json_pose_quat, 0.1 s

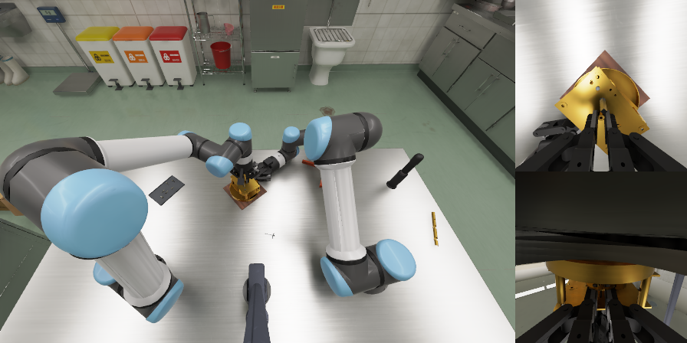R 461 19 69, -63 78 0, -77 -63 -6, 10. L 427 47 111, 0 -1 -100, 11 99 -1, 9. Camera -86 -1 856, 60 -1 -80, -2 -100 0
{"right": {"position": [0.461, 0.019, 0.069], "rotation": [0.321, -0.648, 0.285, 0.629], "gripper": 0.010}, "left": {"position": [0.427, 0.047, 0.111], "rotation": [0.002, 0.055, 0.998, -0.004], "gripper": 0.009}}

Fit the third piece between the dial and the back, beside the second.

{"right": {"position": [0.467, 0.010, 0.069]}, "left": {"rotation": [0.002, 0.043, 0.999, -0.004], "gripper": 0.000}}
